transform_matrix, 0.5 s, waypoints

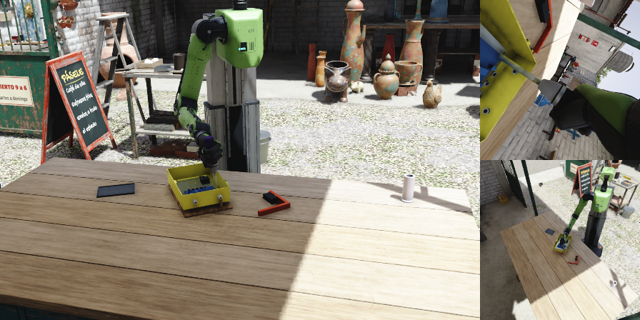R 610 -349 951, 74 -66 -17, 66 75 -1, 0, tips 37 65 102, 19 34 73, 6 33 71, -9 29 66. Base. Camera 2179 -751 1590, -88 30 -37, 34 94 -3
matrix: -0.135 0.664 0.735 0.610 0.111 0.747 -0.655 -0.349 -0.985 -0.007 -0.174 0.951; gripper: 0.000; thumb: 0.037 0.065 0.102; index: 0.019 0.034 0.073; middle: 0.006 0.033 0.071; ring: -0.009 0.029 0.066
base: 0.000 0.000 0.000

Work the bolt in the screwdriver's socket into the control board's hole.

matrix: -0.140 0.666 0.733 0.609 0.110 0.746 -0.657 -0.350 -0.984 -0.011 -0.178 0.949; thumb: 0.034 0.070 0.099; index: 0.022 0.045 0.052; middle: 0.006 0.045 0.057; ring: -0.010 0.044 0.056
